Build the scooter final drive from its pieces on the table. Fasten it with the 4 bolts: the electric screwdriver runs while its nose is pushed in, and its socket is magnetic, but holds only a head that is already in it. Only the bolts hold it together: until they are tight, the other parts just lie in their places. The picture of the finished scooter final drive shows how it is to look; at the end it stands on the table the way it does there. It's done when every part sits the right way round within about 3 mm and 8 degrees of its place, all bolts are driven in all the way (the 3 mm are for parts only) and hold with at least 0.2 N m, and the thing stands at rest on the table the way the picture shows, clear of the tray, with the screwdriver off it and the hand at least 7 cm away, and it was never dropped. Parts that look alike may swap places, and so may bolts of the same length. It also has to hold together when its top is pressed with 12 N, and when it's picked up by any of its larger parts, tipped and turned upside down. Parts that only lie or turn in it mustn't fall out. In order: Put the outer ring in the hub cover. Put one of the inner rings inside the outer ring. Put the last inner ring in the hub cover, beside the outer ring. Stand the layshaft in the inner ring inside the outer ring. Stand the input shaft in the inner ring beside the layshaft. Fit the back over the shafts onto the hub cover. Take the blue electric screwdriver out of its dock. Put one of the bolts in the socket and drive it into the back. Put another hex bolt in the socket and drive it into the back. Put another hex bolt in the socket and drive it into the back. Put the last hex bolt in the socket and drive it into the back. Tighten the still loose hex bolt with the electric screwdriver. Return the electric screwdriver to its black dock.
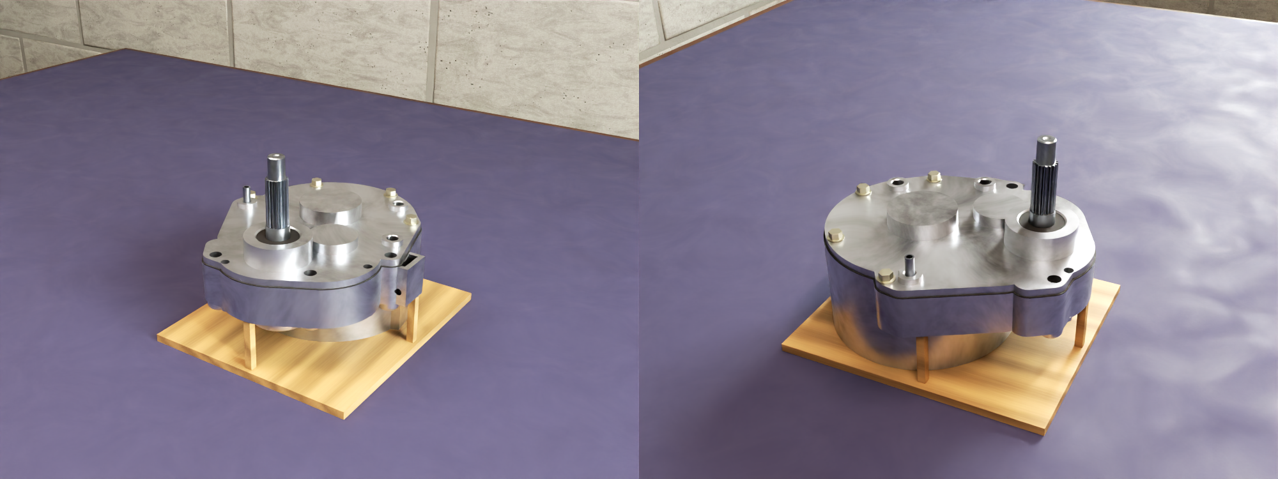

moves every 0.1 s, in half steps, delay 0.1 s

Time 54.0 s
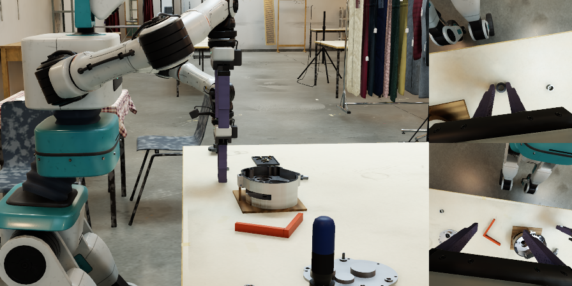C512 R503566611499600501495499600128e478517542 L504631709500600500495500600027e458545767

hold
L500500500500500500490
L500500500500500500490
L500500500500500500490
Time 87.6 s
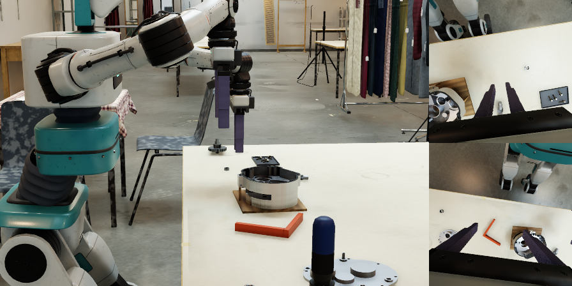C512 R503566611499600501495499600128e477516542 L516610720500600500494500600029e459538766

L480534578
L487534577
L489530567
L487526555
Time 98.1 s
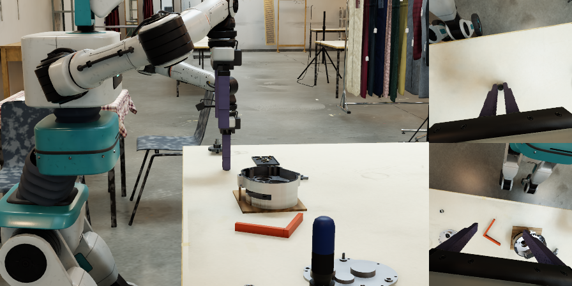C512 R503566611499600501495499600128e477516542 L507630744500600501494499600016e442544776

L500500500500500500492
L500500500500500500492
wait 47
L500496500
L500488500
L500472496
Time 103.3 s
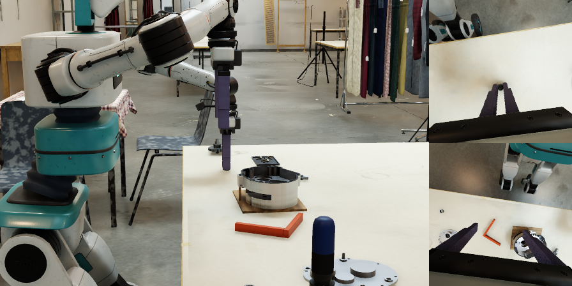C512 R503566611499600501495499600128e477516542 L507630744500600501495499600016e442543776

L503458488
L508444481e508478497
Re500500500 L511434471
L512432457e523478490
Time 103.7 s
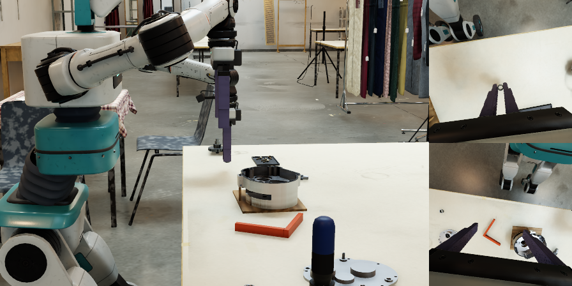C512 R503566611499600501496499600128e478515542 L508619741500600501494500600016e443540776

L511432445
L515438429
L516454417
L520466414
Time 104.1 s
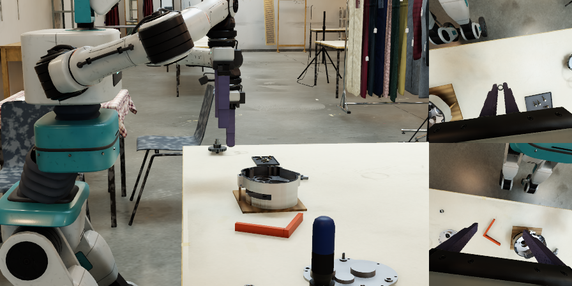C512 R503566611499600501496499600128e478515541 L511607730500600501494499600016e449537773

L522474414e556486459
Re498508502 L523484412498500500500
L525494410e555492447
Re500506502 L525500406
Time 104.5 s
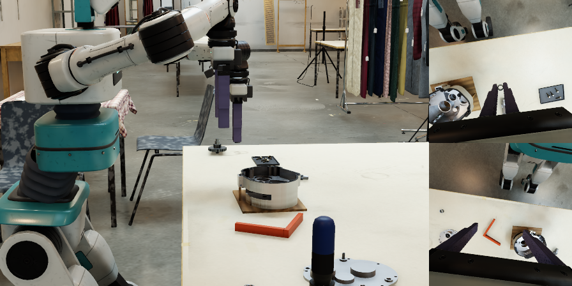C512 R503567611499600501496499600128e477517542 L516601708500600501495499600016e465534760

L526500402e556494435
L522510402
L523516406
L527514408
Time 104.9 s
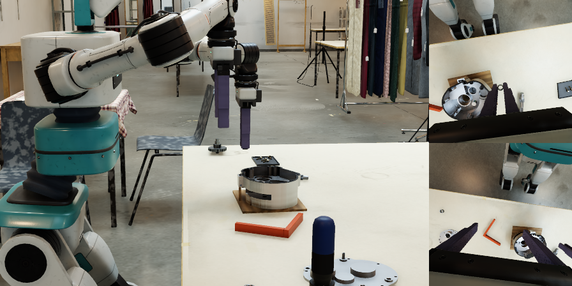C512 R503566611499600501495499600128e478516542 L520601690500600501494499600016e475534749

L527518410
L521522424
L516520439
L512512459
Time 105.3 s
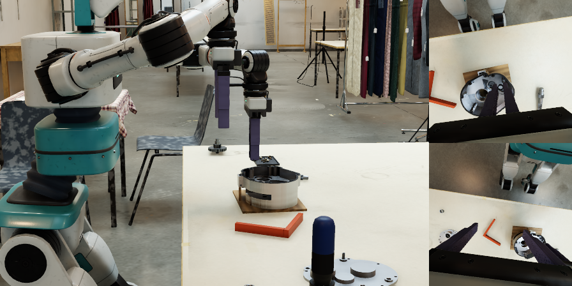C512 R503566611499600501496499600128e478516542 L526606669500600501494499600016e484536729

L508508475
L505506488
L502502496
hold
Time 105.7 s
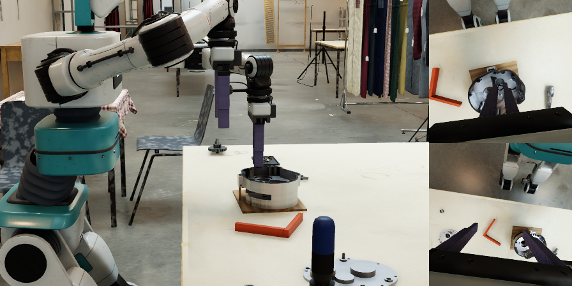C512 R503566611499600501495499600128e478516542 L528607664500600500494500600016e485537726

hold
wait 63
L500504500
L500510498
L500518498
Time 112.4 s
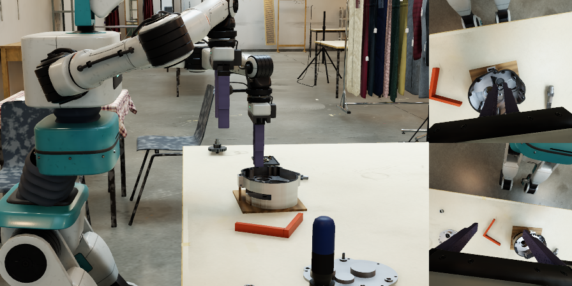C512 R503566611499600501495499600128e478516542 L528608664500600500494500600016e485537726

L500528498
L500536498
L500536498
L500530500
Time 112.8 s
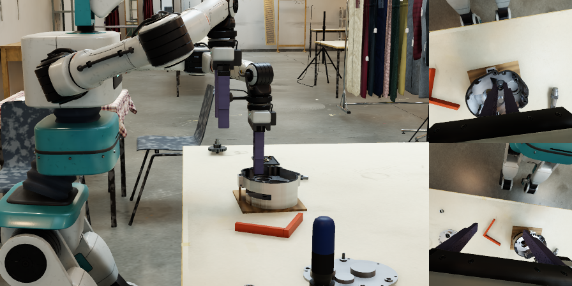C512 R503566611499600501495499600128e478516542 L528613663500600500495500600016e485540725

L500522500
L500514500
L500508502
L502504502
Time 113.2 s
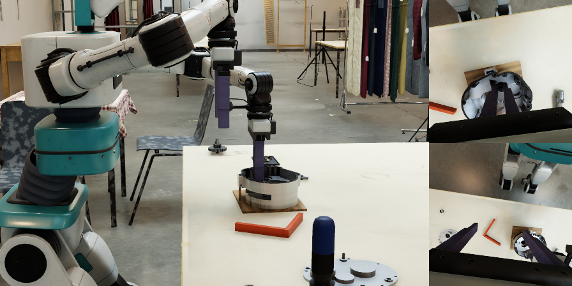C512 R503566611499600501495499600128e478516542 L528619663500600500495500600016e485543725

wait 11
L500500500500500500507
hold
L500500500500500500515
hold
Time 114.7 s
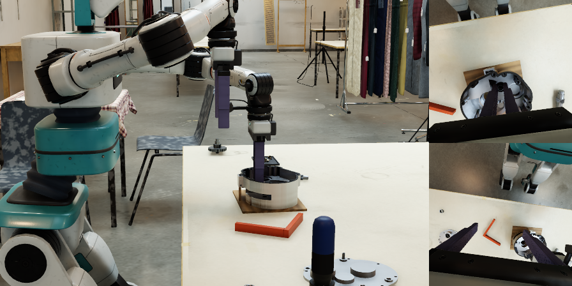C512 R503566611499600501495499600128e478516542 L528619664500600500495500600016e485543725

L500500500500500500503
hold
hold
hold
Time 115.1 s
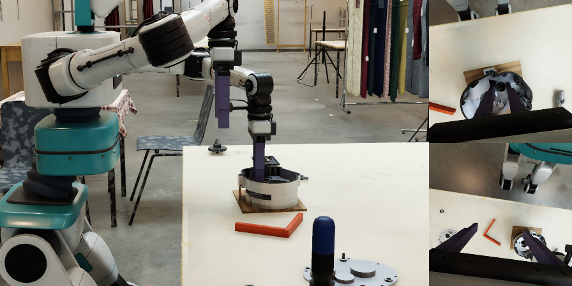C512 R503566611499600501495499600128e478516542 L528619664500600500495500600031e485543725

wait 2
L500498500
L502496500
L504486500
L504476498
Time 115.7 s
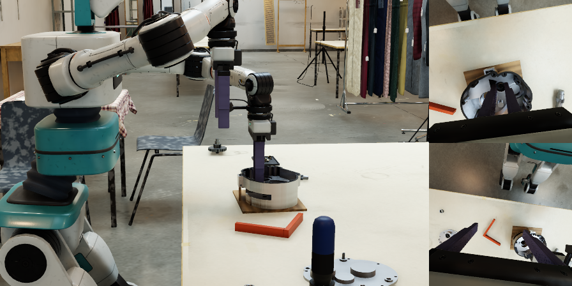C512 R503566611499600501495499600128e478516542 L529618664500600500495500600021e485542725

L504468498
L506462499
L506464499
L504474500
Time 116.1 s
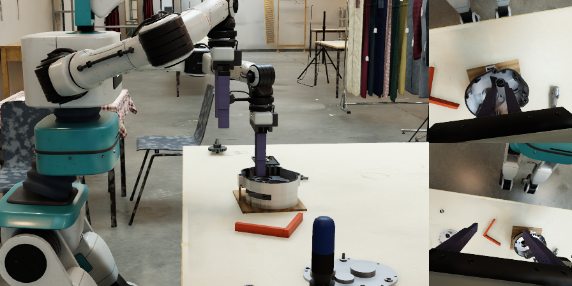C512 R503566611499600501495499600128e478516542 L530611663500600500495500600021e486539724

L504486500
hold
L500500500
hold
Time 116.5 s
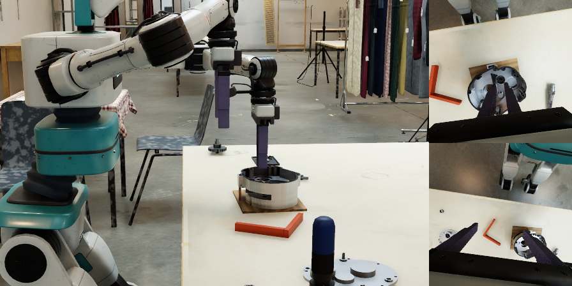C512 R503566611499600501495499600128e478516542 L530608664500600500495500600021e486538724

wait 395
L500498500
L500492502
L500484502
L500480500
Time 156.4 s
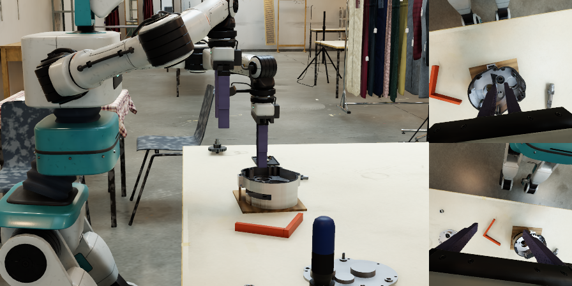C512 R503566611499600501495499600128e478516542 L530607664500600500495500600021e486537724

L500478500
L502478500
L502484500
L500492500
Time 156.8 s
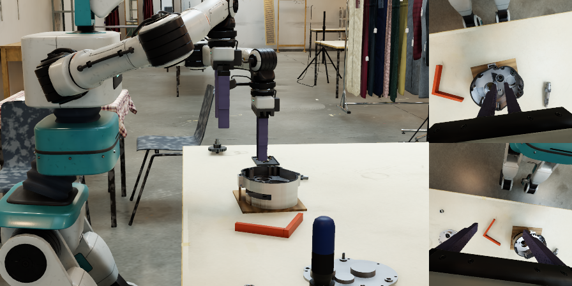C512 R503566611499600501495499600128e478516542 L531602664500600500494500600021e486535724

hold
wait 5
B499500501
R502500504500498500500 L500500504 B495500509
R504500517500496500500 L496500520500496500500 B486500525
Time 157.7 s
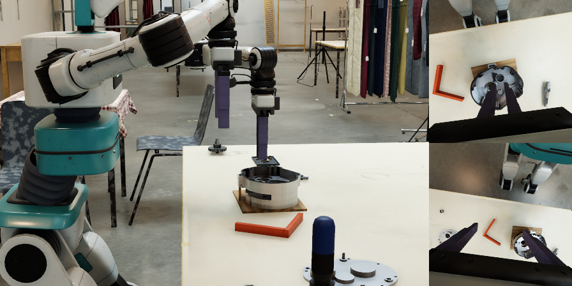C512 R503566611499600501495499600128e478516542 L530602664500600500494500600021e485535724

R508498535500492500500 L489500543500490500500 B476499542
R508498549500488500500 L484498560500486500500 B468498554
R504498547500488498500 L482498556500488500500 B463498562
R503500535500490498500 L485498540500492500500 B462498565
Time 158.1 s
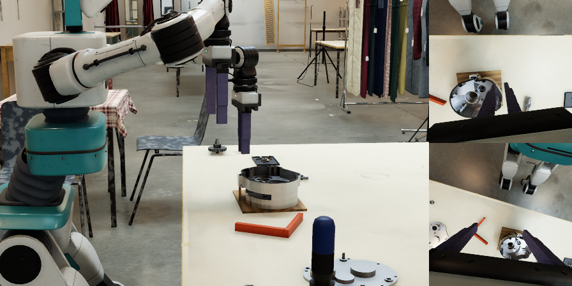C512 R497566632498600501475499597128e483515562 L512602690500600501473499596021e453535745

R501500521 L489498524500494500500 B464498562
R501500503 L499500504500498500500 B469498554
R504500482500504500500 L509502482500504500500 B476499541
R506500466500508500500 L522502464502508501500 B486500525
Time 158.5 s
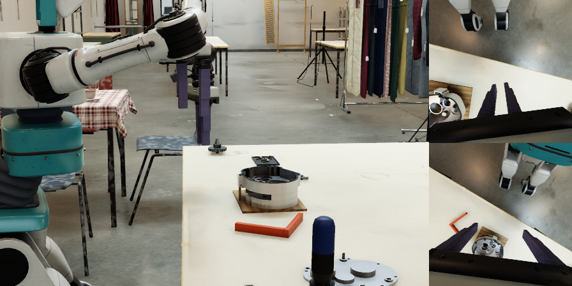C512 R483566650499600501456499590128e483515576 L487602709501600500455500589021e425535752

R507502455500510500500 L530502454501512503500 B497500511
R507502457502510501500 L530502455501512503500 B510500509
R505502476 L517502473500506500500 B523500518
R502502505499500502500 L499502506500498500500 B536501531
